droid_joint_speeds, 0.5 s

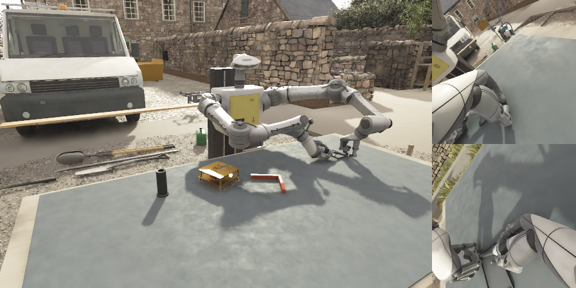R joints 76 21 -67 98 -137 61 -16, 573 232 34, 14 93 -34, 69 -34 -64, 20, tips 15 30 134, 25 67 134, 7 63 132, -11 46 61. L joints 94 54 -116 59 -53 103 6, 610 349 6, 0 0 -100, 100 -10 0, 1, tips 18 -38 122, 19 -63 123, 7 -47 80, -11 -43 71. Torso joints 505. Base. Camera 1468 -893 549, -84 43 -33, 46 89 -1

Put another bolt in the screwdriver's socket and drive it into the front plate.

[0.00, 0.00, 0.00, 0.00, 0.00, 0.00, 0.00, 0.95, 0.000, 0.000, 0.000, 0.000, 0.000, 0.000, 0.000, 0.002, 0.001, 0.000, 0.000, 0.000, 0.00, 0.00, 0.00, 0.00, 0.00, 0.00, 0.00, 0.99, 0.000, 0.000, 0.000, 0.000, -0.003, 0.002, 0.000, 0.000, 0.000, 0.000, 0.000, 0.000, 0.000, 0.000, 0.000, 0.000]
